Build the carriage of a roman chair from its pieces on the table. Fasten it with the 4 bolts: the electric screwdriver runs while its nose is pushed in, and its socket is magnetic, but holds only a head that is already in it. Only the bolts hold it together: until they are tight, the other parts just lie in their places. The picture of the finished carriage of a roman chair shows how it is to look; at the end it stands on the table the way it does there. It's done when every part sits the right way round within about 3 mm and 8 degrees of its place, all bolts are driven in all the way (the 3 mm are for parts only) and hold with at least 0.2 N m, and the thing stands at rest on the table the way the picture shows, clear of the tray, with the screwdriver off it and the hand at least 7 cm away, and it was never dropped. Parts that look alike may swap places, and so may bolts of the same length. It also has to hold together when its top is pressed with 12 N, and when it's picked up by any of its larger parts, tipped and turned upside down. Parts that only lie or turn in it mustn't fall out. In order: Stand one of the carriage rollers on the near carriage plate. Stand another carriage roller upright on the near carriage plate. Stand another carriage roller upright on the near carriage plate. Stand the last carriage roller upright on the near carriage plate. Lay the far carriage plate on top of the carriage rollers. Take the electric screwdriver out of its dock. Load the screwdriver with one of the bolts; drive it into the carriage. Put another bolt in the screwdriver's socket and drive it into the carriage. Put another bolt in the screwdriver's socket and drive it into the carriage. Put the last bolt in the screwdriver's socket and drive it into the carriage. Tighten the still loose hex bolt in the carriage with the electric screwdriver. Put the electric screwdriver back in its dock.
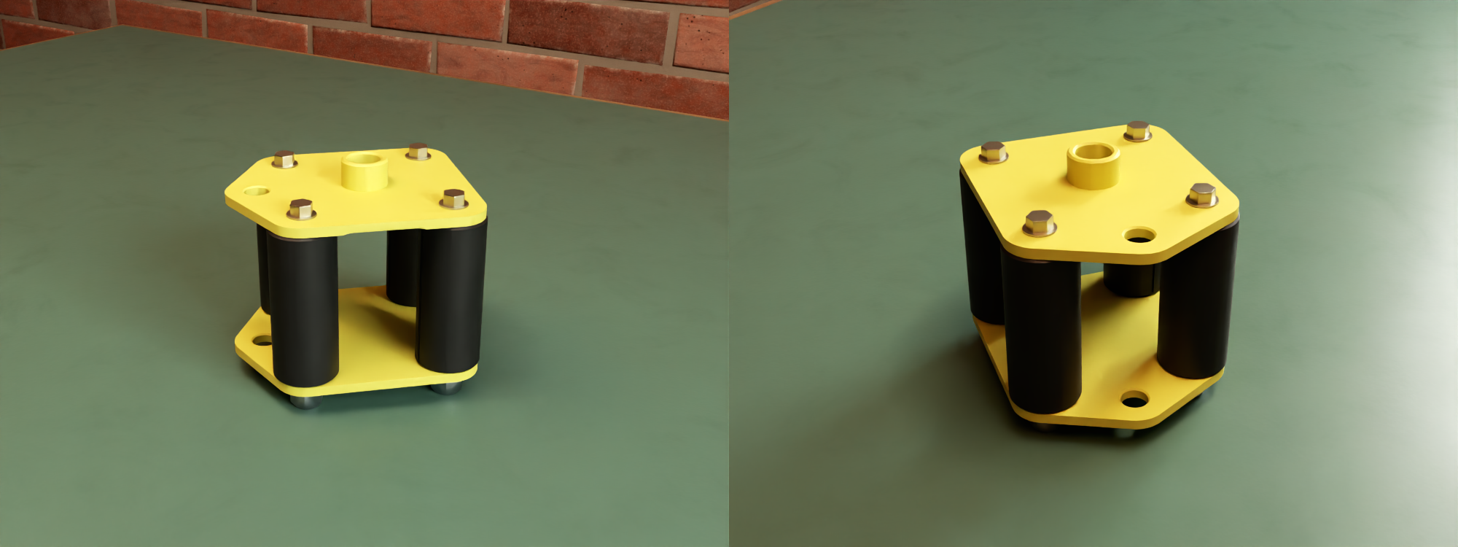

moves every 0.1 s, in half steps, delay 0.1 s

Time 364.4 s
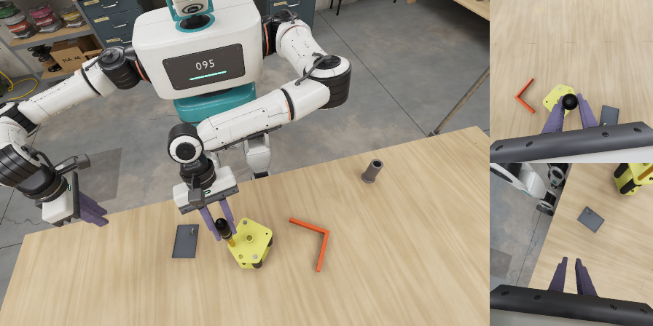C556 R389648307500600500543500410021e338601359 L475649294514592464407500464029e535583347

hold
hold
hold
hold
hold
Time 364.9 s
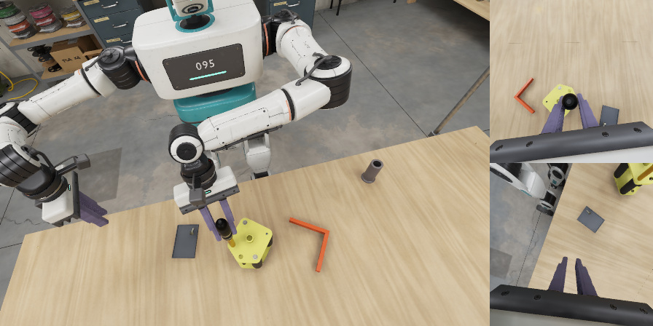C556 R389648307500600500543500410021e338601359 L475649294514592464407500464030e535583347

hold
hold
hold
hold
hold
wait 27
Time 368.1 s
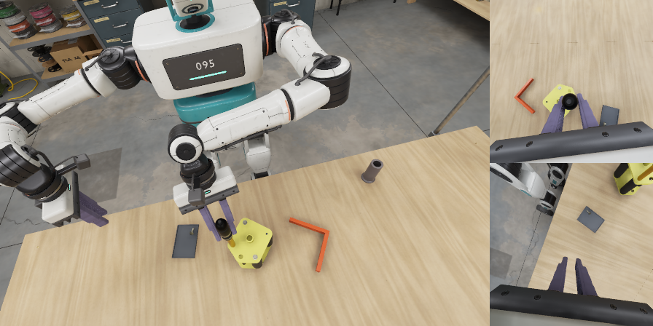C556 R389648307500600500543500410021e338601359 L475649294514592464407500464030e535583347

hold
hold
hold
hold
hold
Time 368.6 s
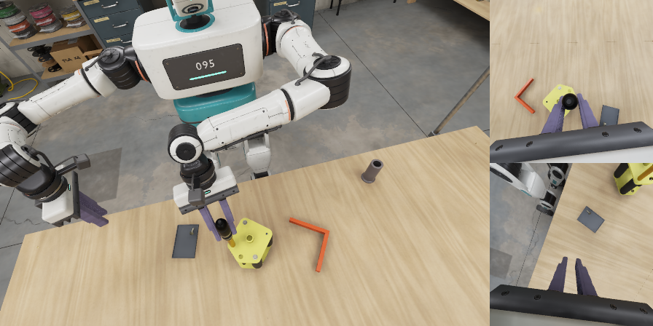C556 R389648307500600500543500410021e338601359 L475649294514592464407500464030e535583347

hold
hold
hold
hold
hold
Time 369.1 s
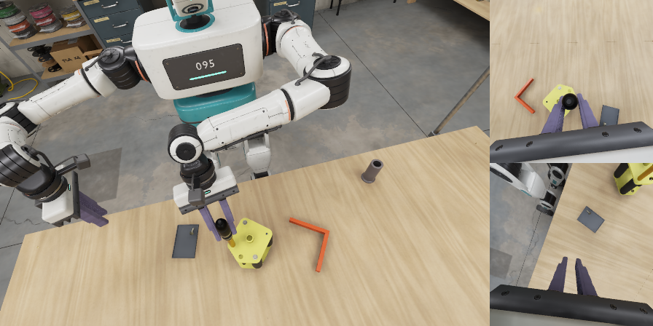C556 R389648307500600500543500410021e338601359 L475649294514592464407500464030e535583347

hold
hold
hold
hold
hold
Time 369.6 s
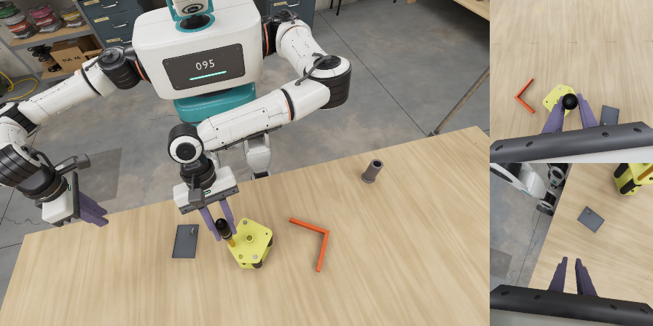C556 R389648307500600500543500410021e338601359 L475649294514592464407500464030e535583347

hold
hold
hold
hold
hold
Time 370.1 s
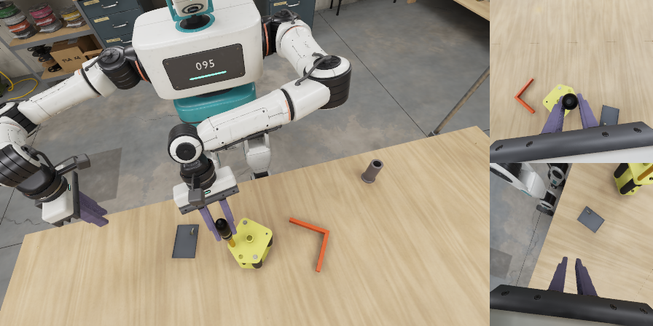C556 R389648307500600500543500410021e338601359 L475649294514592464407500464030e535583347

hold
hold
hold
hold
hold
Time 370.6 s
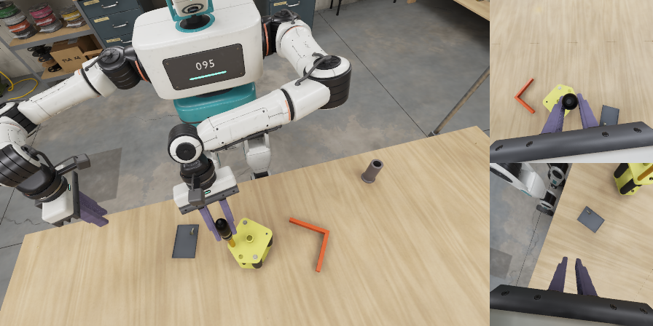C556 R389648307500600500543500410021e338601359 L475649294514592464407500464030e535583347

hold
hold
hold
hold
hold
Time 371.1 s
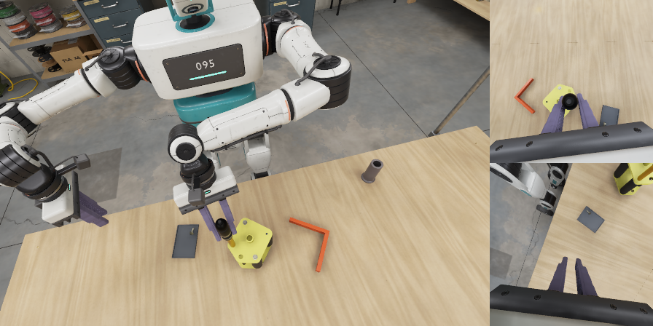C556 R389648307500600500543500410021e338601359 L475649294514592464407500464030e535583347

hold
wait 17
R503504500501506501491 L500506500
R513514502500520500500 L500496500
R525524503500534500500 L500486500
R535532508501548499500 L499478499
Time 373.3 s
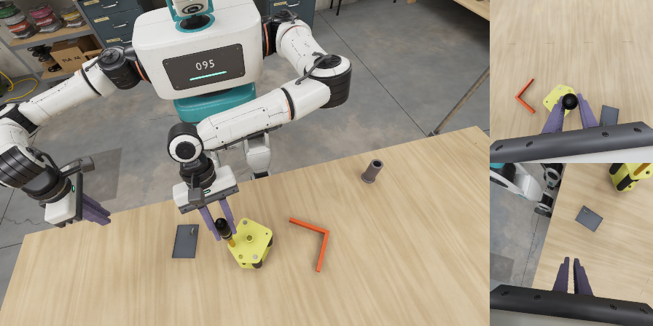C556 R392651307500600500530500405012e338602358 L475648294514592464407500464030e535582347

R542536509500558500500e512508483 L499464496501500501500
R545538509500560500500 L496458493504498507500
R545538509500560500500 L493460484511498517500
R541536508499556499500 L489466469518496527500
R537534509499552499500 L487474460522494534500
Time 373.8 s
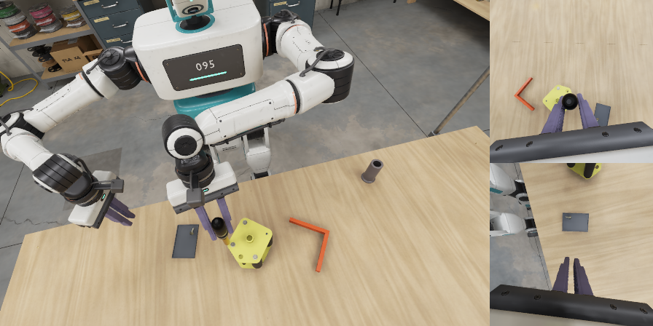C556 R403661310500600501476501403012e343606352 L474638290503596473408492462030e535581347

R538534508500552500500 L484478463522494534500
R539536506500554500500 L486480469519494529500
R542538507500558500500 L489482471518496524500
R544540511499560499500 L492486477512496519500
R541538511499558499500 L495492489505498509500
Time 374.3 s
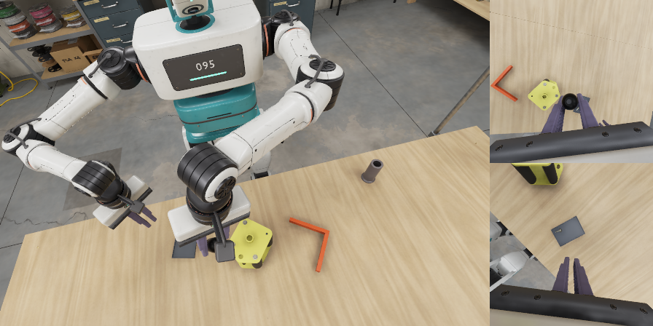C556 R414672312500600501430501429012e349612347 L470633282478597491414476454030e529584346

R538536511500554500500
R537534509500552500500
R538534508499552499500
R541538505499556499500
R547540505500560500500 L500498500501500501500
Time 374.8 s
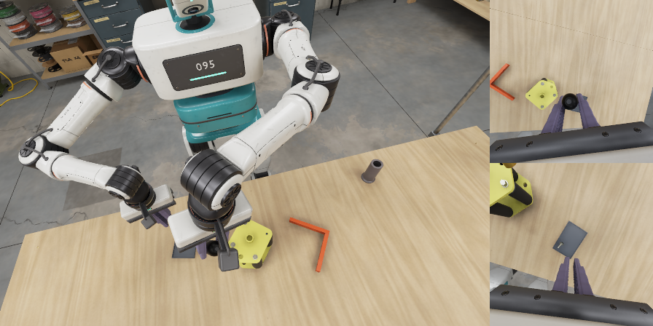C556 R425682315500600501404501473012e356619343 L470633281478597491414476454030e529584346

R547538505500562500500
R542536507500556500500
R532530508499544499500
R523520506499530499500
R511510503500516500500
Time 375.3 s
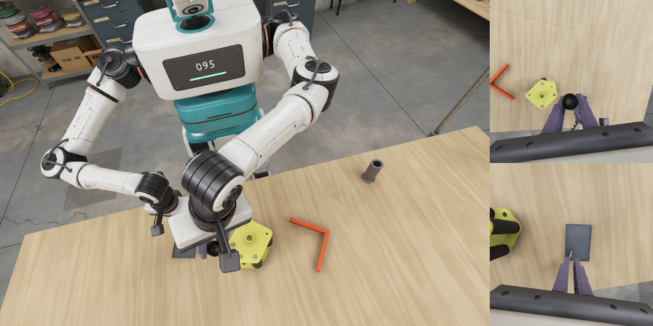C556 R435690317501600501402500518012e364627340 L470633281477597492414476454030e528584346

R503502500500504500500
hold
hold
hold
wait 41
R500508500
